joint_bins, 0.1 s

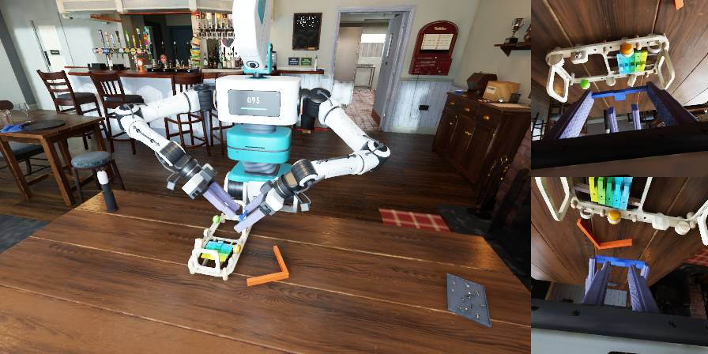R joints 81 41 -96 101 111 -42 135, 451 0 180, 0 71 -71, -100 0 0, 32. L joints 54 43 -65 101 96 -59 -46, 449 34 154, 0 -71 -70, 100 1 0, 97. Torso joints 398. Base. Camera 1105 233 644, -88 -17 -45, -19 98 1

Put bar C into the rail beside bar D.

128 127 128 128 127 129 129 64 128 128 128 128 128 128 128 173 128 128 128 128
